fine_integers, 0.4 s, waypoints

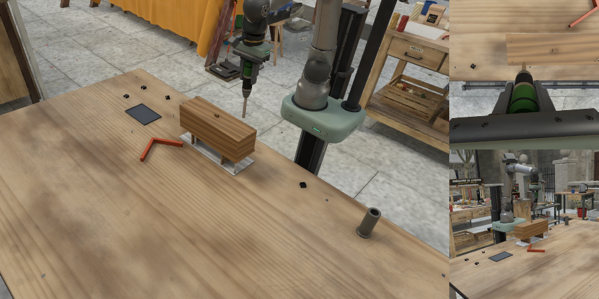R 488 -11 1111, 0 0 -100, 9 -100 0, 33. Base. Camera 1250 598 1620, -57 -51 -65, -70 71 6
48781,-1140,111122,-31372,-1377,-16,3290,0,0,0

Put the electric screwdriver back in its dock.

47628,13167,110100,-31412,-1063,-11,0,0,-14,0
